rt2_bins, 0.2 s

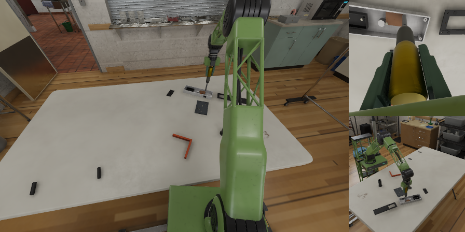R 976 -50 181, -13 0 -99, 4 -100 -1, 35. Base. Head 2 48. Camera 19 197 747, 67 2 -74, 3 -100 0

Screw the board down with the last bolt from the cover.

0 128 129 128 128 128 128 255 128 128 128 128 128
